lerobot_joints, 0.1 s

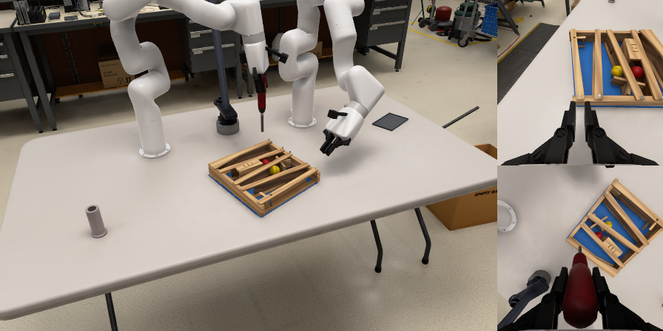R joints 41 -14 18 120 4 65 1, 280 58 306, 9 11 -99, 84 -55 1, 34. L joints -19 5 13 142 74 53 -137, 483 224 119, 23 -76 -60, -95 -30 1, 12. Camera 1566 -414 833, -81 26 -53, 33 94 -4
{"right_j1.pos": 40.5, "right_j2.pos": -13.8, "right_j3.pos": 18.3, "right_j4.pos": 120.0, "right_j5.pos": 4.0, "right_j6.pos": 65.0, "right_j7.pos": 0.6, "right_grip.pos": 39, "left_j1.pos": -18.6, "left_j2.pos": 4.5, "left_j3.pos": 12.6, "left_j4.pos": 142.1, "left_j5.pos": 74.3, "left_j6.pos": 53.1, "left_j7.pos": -136.9, "left_grip.pos": 14}

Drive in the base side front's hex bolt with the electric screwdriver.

{"right_j1.pos": 42.6, "right_j2.pos": -10.6, "right_j3.pos": 20.6, "right_j4.pos": 118.7, "right_j5.pos": 3.8, "right_j6.pos": 63.1, "right_j7.pos": -1.9, "right_grip.pos": 0, "left_j1.pos": -18.6, "left_j2.pos": 4.6, "left_j3.pos": 12.6, "left_j4.pos": 142.1, "left_j5.pos": 74.4, "left_j6.pos": 53.2, "left_j7.pos": -137.0, "left_grip.pos": 14}
